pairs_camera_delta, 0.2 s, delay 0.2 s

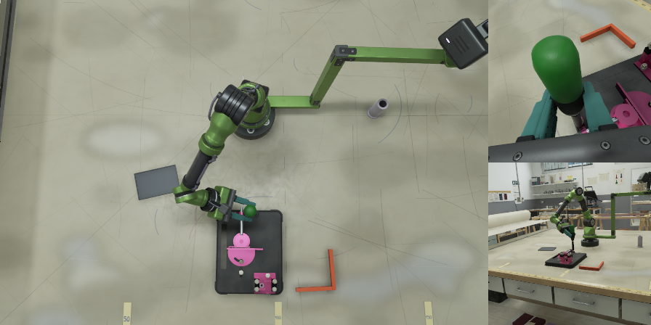R 13 149 1189, 81 30 51, -25 96 -16, 36. Camera 1364, 1 -18 -98

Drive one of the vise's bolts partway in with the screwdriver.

position x=-1 y=+1 z=+4 rotation rx=-0.6 ry=-0.8 rz=+0.1 grip=-16
